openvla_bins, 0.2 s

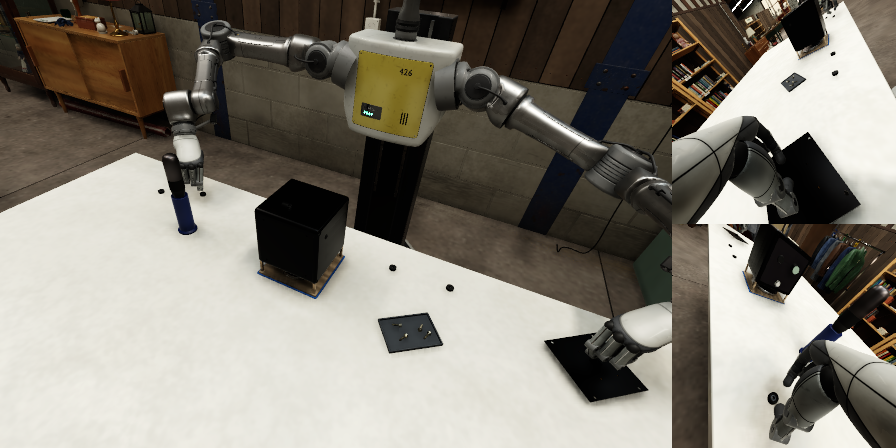R -408 -116 1019, -7 78 62, 34 60 -72, 15, tips 16 29 122, 18 73 124, 7 47 80, -11 44 72. L 508 248 643, -7 78 62, 98 -7 20, 11, tips 17 -31 122, 18 -70 123, 6 -47 80, -11 -43 72. Base. Camera 599, 7 -78 -62

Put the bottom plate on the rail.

128 128 128 128 128 128 36 128 128 128 128 128 128 128 128 128 128 128 128 128 135 133 126 129 130 27 128 128 128 128 128 128 128 128 128 128 128 128 128 128 128
